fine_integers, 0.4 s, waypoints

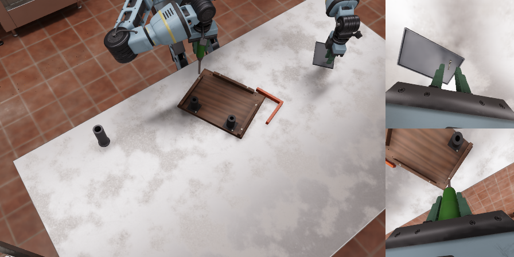R 364 -225 978, -4 0 -100, -33 -95 1, 33. L 611 335 795, 0 0 -100, 81 -59 0, 26. Base. Camera 1085 -767 1961, -39 28 -88, 57 82 1
36427,-22504,97806,30953,-5196,-559,3300,61091,33460,79542,28006,14206,6,2563,0,0,0

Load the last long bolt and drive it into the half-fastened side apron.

36417,-22499,97905,30952,-5240,-556,0,61040,33382,78941,27999,14217,-22,1312,0,0,0
